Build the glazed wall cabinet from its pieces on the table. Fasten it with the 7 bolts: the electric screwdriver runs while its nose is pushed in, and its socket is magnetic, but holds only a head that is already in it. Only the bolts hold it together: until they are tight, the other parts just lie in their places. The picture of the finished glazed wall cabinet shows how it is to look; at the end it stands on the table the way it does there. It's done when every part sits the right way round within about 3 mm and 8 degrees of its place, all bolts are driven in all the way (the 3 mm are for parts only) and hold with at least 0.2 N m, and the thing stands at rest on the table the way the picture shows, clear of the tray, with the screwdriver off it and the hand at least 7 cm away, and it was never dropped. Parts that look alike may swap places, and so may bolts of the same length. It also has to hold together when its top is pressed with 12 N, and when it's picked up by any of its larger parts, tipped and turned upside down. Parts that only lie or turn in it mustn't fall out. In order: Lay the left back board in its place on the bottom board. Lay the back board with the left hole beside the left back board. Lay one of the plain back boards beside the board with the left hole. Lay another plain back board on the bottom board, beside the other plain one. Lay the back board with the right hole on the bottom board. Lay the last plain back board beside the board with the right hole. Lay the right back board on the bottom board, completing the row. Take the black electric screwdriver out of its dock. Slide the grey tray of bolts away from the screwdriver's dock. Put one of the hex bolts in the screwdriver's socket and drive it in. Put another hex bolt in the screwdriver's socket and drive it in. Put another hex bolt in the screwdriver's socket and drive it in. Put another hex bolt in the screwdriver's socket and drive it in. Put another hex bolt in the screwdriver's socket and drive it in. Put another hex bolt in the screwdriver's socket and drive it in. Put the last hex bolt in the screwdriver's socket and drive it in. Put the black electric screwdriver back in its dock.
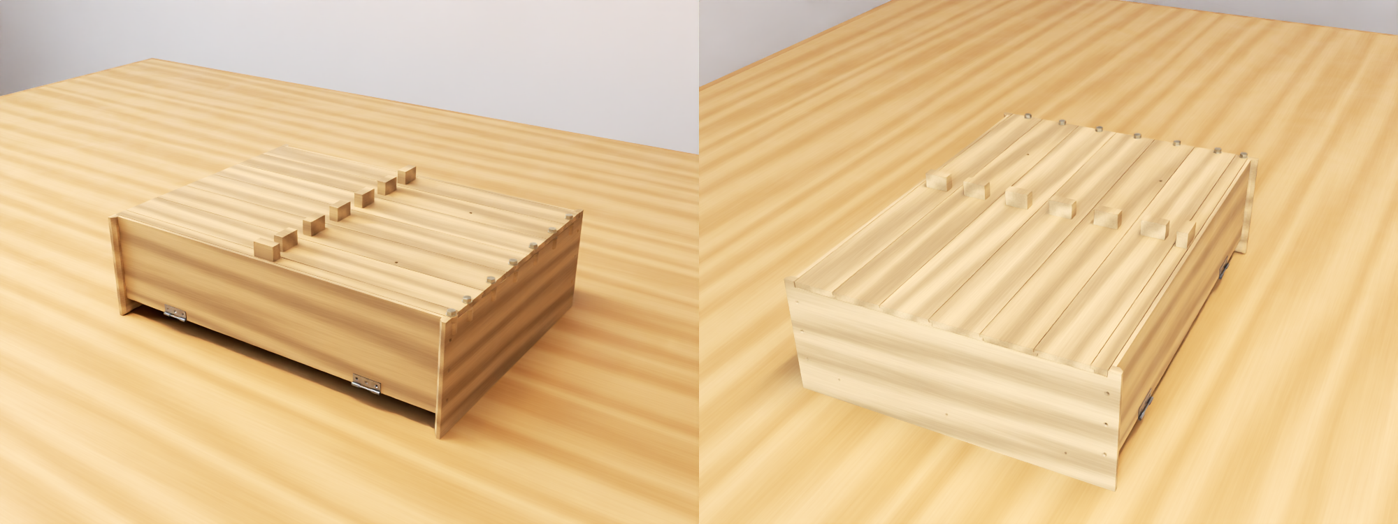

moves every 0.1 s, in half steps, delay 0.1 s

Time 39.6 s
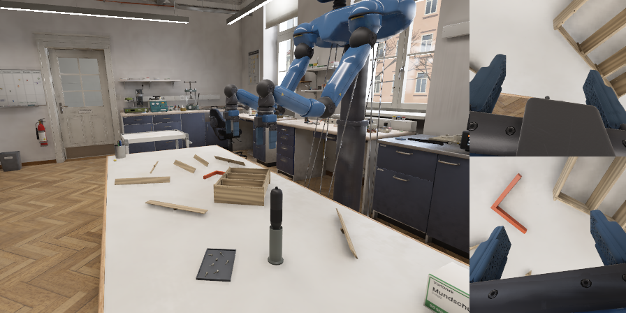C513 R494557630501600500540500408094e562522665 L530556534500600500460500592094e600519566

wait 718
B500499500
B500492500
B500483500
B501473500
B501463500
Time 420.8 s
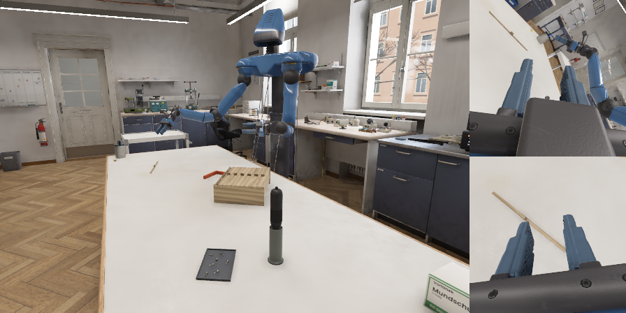C513 R359571752454562436419500558036e462545811 L510554670403502523514424564035e593564731

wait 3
R500502500 L500502500
R500512500e500512500 L500512500e500512500
R500524500e500528500 L500524500e500528500
R500536500e500540500 L500536500e500540500
R500546500e500548500 L500546500e500548500
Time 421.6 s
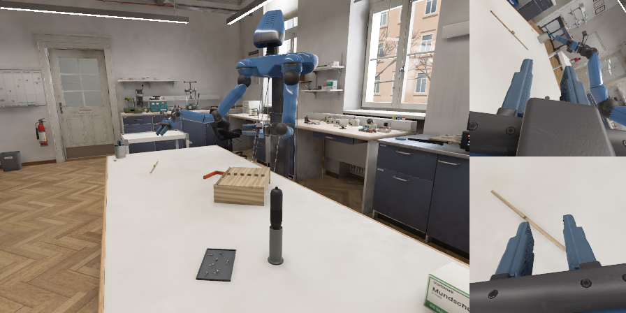C513 R359575752454562436419500558036e462550811 L510558670403502523514425564035e593570731

R500556500e500556500 L500556500e500556500
R500562500e500566500 L500562500e500566500
R500564500e498576500 L500566500e500576498
R500566500e496584500 L500566500e500586498
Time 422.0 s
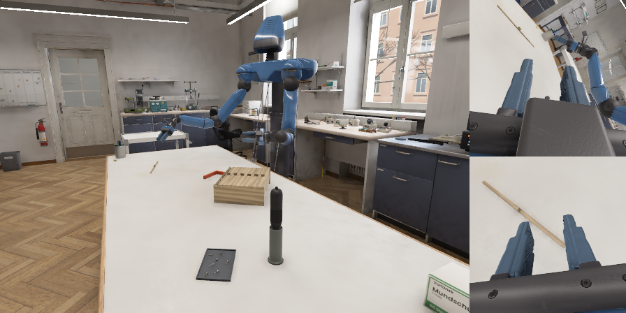C513 R359588752454562436419500558036e463561811 L510571670403502523514425564035e593580732

R500564500e494590499 L502564500e498594496
R500562500e494594499 L502560500e498600496
R498556500e492596499 L500554500e499602494
R498544500e490592497 L500546500e497598494
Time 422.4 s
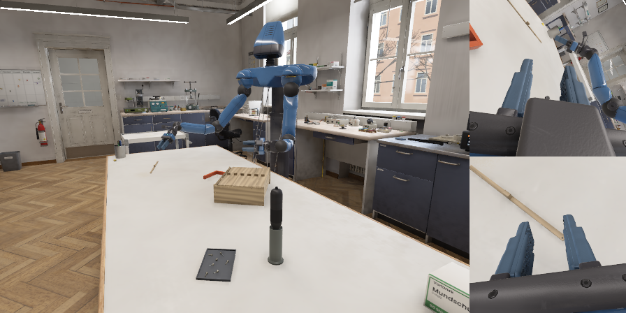C513 R359602752454561436419500558036e463572811 L510585670403502523514425564035e593590732

R498532500e490584499 L500534500e497590492
R498520500e490570499 L500520500e497576492
R498508500e490550499 L500508500e499558494
Re492532499 Le499538494
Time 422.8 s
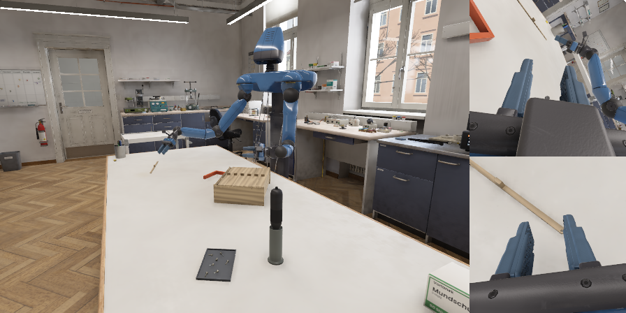C513 R359609752454562436419500558036e463581811 L510592670403502523514424564035e593600732

hold
hold
hold
hold
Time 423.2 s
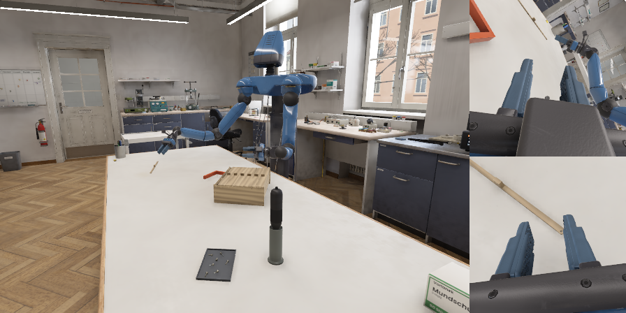C513 R358609752454562436419500558036e462583811 L510591670403502523514425564035e593602731

hold
hold
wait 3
R498500500
R494500499
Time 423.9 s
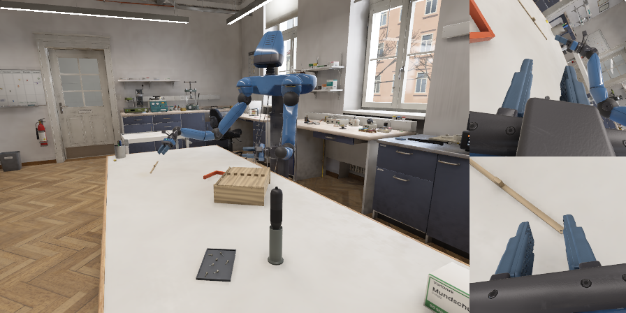C513 R358609752454562436419500558036e462583811 L510592670403502523514424564035e593602731

R492498497
hold
hold
hold
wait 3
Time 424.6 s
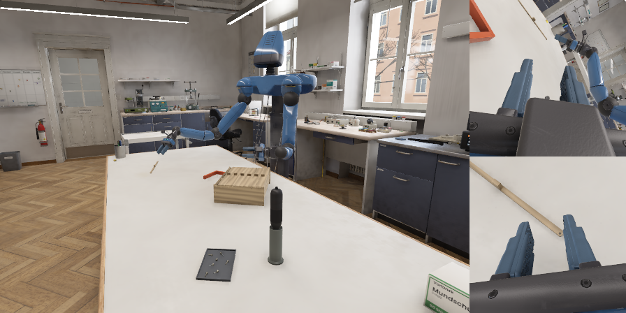C513 R357609752454562436419500558036e461582810 L510592670403502523514424564035e593602731

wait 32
R500500500
R496514496
R491530489
R489538485
R488538483
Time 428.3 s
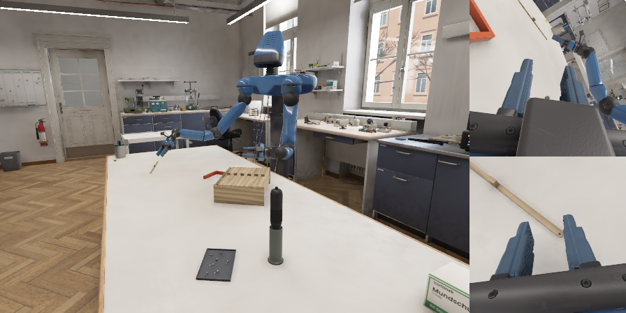C513 R356614750455562436419500558036e459580809 L510592670403502523514425564035e593602731

R489530485
R493518485
R493512485
R493514487
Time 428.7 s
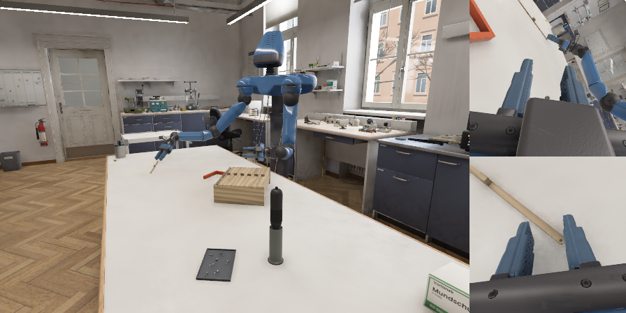C513 R354619746455562436418500558036e457577807 L510592670403502523514425564035e593602731

R497512488
R503512488
R517508492
R535502495
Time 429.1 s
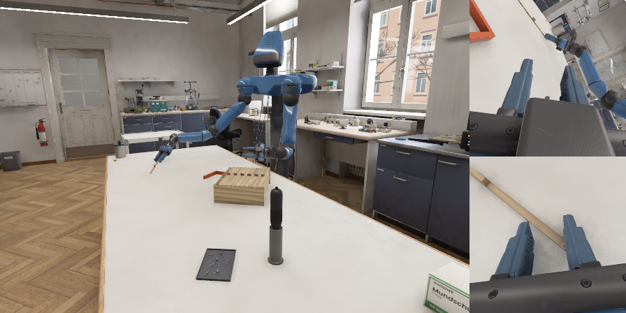C513 R354621744454562436419500558037e457577806 L510592670403502523514425564035e593602731

R545504496
R547508496
R543504496
R547506496
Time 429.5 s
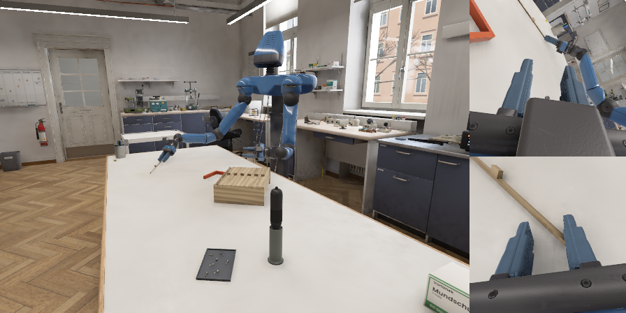C513 R363621743453561436419499558037e466585807 L510592670403502523514425564035e593602731

R549510493
R549512487
R544512482
R538504480
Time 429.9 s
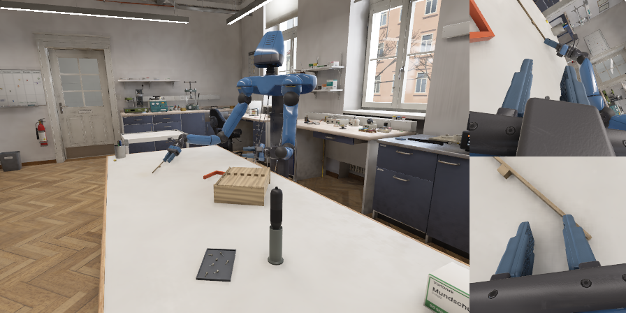C513 R372622741453561436419499558036e474591808 L510592670403502523514425564035e593602731

R542504478
R542504480
R540502480
R536502483
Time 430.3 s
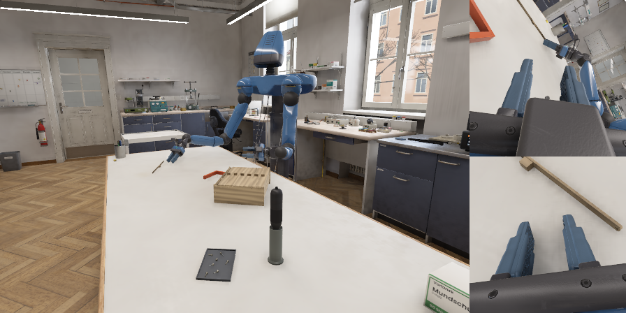C513 R380622737454562436419499558036e480594808 L510592670403502523514425564035e593602731

R525502488
hold
hold
R500502500500498498464
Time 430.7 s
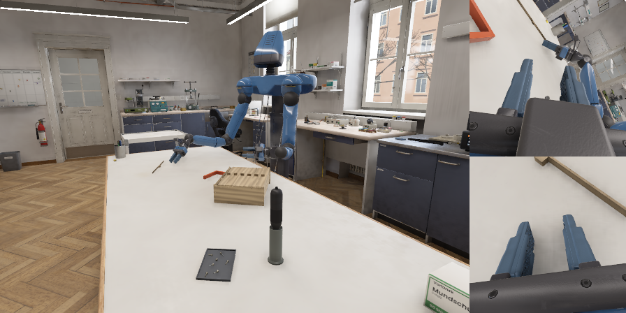C513 R383622736454562436419500558036e482595808 L510592670403502523514425564035e593602731

hold
R500502500500500500500
hold
hold
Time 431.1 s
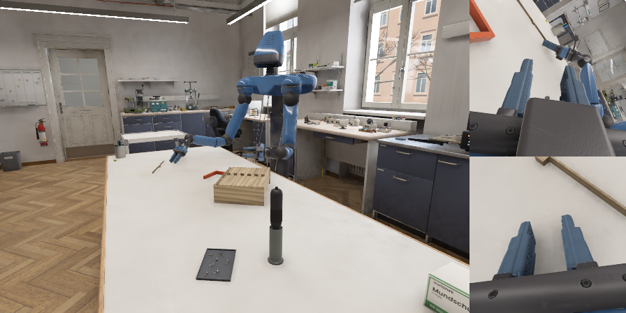C513 R384622735455562436418500558019e482595808 L510592670403502523514425564035e593602731

hold
hold
hold
R498500500
R496482500
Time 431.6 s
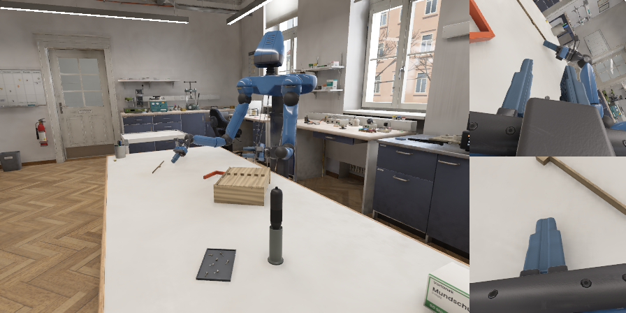C513 R384622736455562436418500558000e482595808 L510592670403502523514425564035e593602731

R494458499
R494446499
R498448502
R500466502
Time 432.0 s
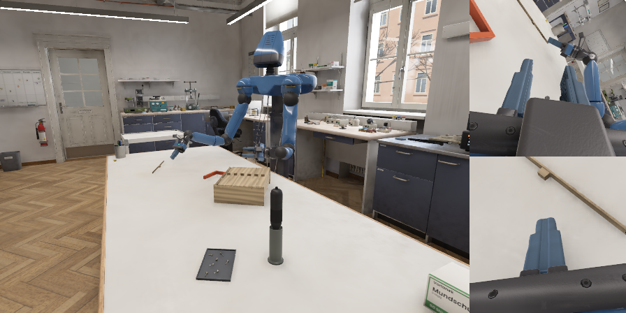C513 R383612736455562436418500558000e480594807 L510592670403502523514425564035e593602731

R500488500
hold
hold
hold
hold
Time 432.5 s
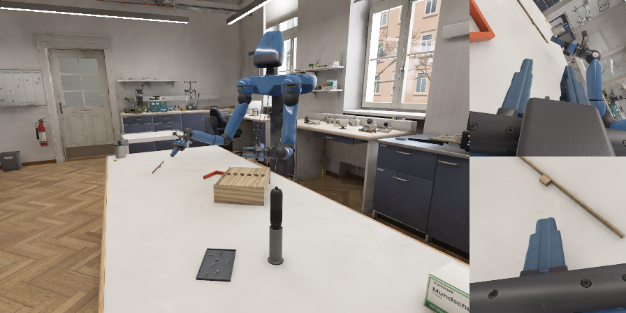C513 R383610735455562436418500558000e479594807 L510592670403502523514424564035e593602731

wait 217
R500498502 L500496500
R493484507502494500500 L500480500494500501500
R485468513506484499500 L500460502487500505500
R474448520508476497500 L502438502481500506500
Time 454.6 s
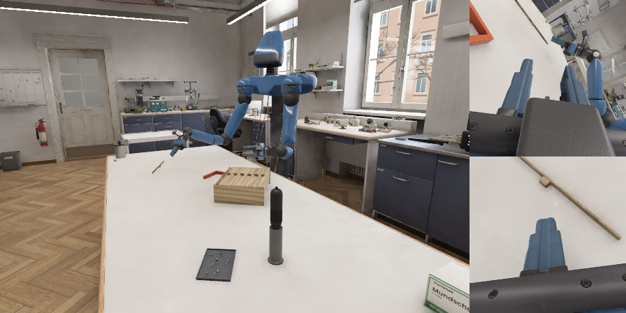C513 R381607737458563435415499553000e476592807 L510587670403502523515428567035e592602731

R467434525508470497500 L502422500477500508500
R463428529510466497500 L502412500473500509500
R463428533513466495500 L502406502473500509500
R465428533513466495500 L502404502473500509500
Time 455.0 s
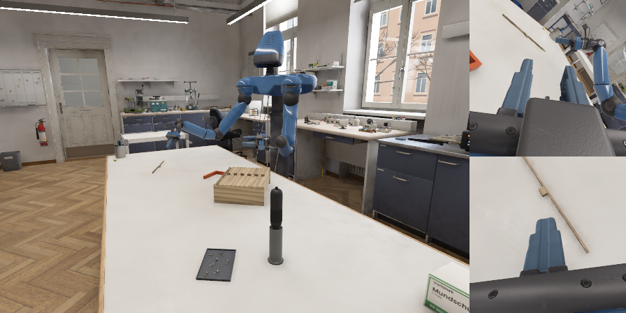C513 R373592743476569432405498531000e459579807 L510569670403500523519443580035e591600726

R465430533510466497500 L502406500473500509500
R465430535510466497500 L502410500473500509500
R467432533510468497500 L502418500475500510500
R475442526508476497500 L502438500481502508500
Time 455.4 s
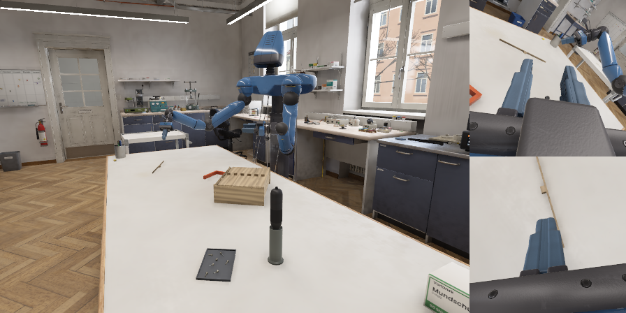C513 R366577750496575434400499506000e442558807 L511549670403498523522462590035e588597718

R484458517506484499500 L500458500487502505500
R491478509 L498478500494500503500
R498492502
hold
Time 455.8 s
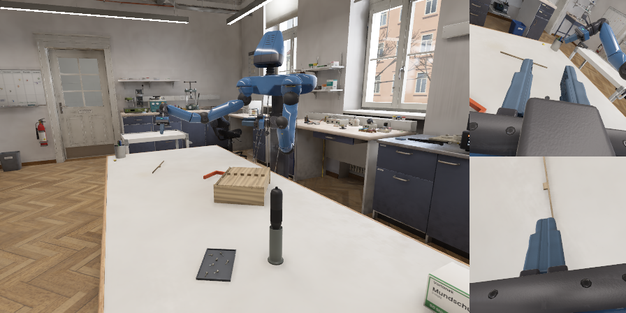C513 R363571753501577436400500499000e438549808 L510544670403497524523468592035e587595715

hold
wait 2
R500502500 L502502500
R500510502 L502510500e500510500
R500522502e498522500 L500522500e500524498
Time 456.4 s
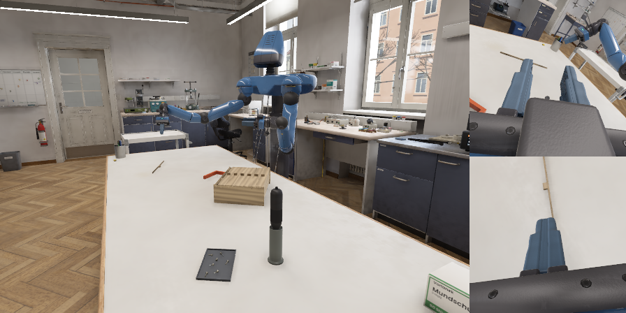C513 R363572753501577436400500499000e438550808 L510544670403497524523468592035e588596716

R500536500e498534500 L500534500e498538498
R500546498e498544500 L500544500e498548498
R500554500e498554500 L500554500e500556498
R500560500e498562500 L500562500e498564498
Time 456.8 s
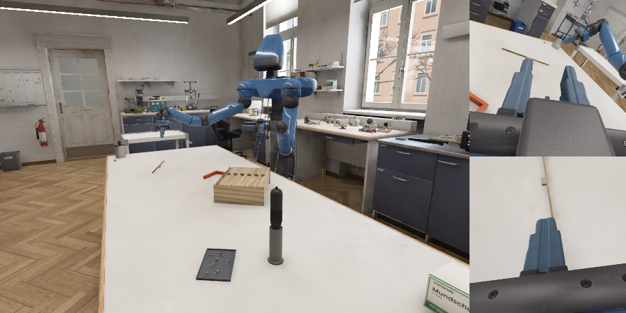C513 R363581753501577436400500499000e438560808 L510553670403497524523468592035e588606716

R500564500e498568500 L500566502e499574494
R500566500e494574499 L500566502e497580490
R500564500e492576499 L500566500e495588485
R500560500e490578497 L502562500e494590479
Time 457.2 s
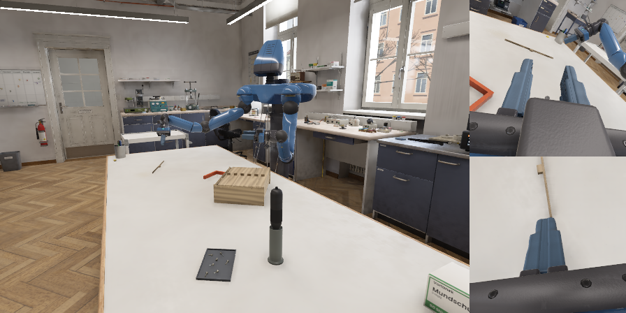C513 R364595753500576436400500499000e439572808 L510568670403497524523468592035e588617718

R500554500e488574497 L502554500e492590475
R498546500e486568497 L502546500e491588473
R498534500e484558496 L500536502e491580471
R498520500e484546496 L500522502e491566471
